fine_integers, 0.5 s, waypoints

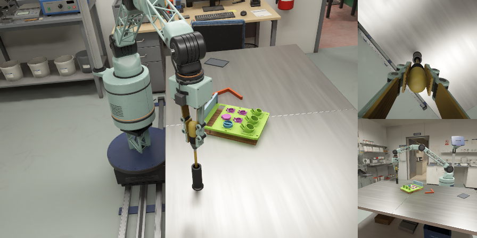R -522 -823 1012, 0 0 -100, -17 -99 0, 34. Base. Camera -1257 -1310 1708, 66 49 -57, 55 -83 -9
-52209,-82309,101165,-31284,2692,-35,3429,0,0,0

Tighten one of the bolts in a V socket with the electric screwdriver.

-47167,-80912,103885,-31163,4020,18,2453,-18,-10,-1
